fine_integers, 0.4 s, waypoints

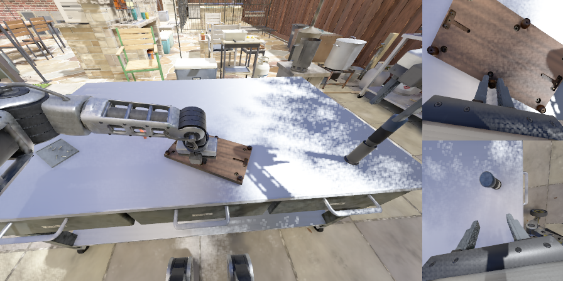R 424 -483 249, 16 -8 -98, -98 -13 -15, 59. L 424 21 54, 26 -4 -97, -15 -99 0, 19. Base. Head -2 45. Camera 121 -3 450, 71 -3 -71, -4 -100 0
42443,-48310,24910,-23116,20396,-2614,5903,42366,2061,5433,30896,-2320,4116,1891,0,0,0,-417,7844

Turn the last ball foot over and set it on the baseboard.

41974,-54202,24437,-28134,16177,-4772,6203,42358,2054,5444,30898,-2322,4117,1402,1,3,3,-415,7844
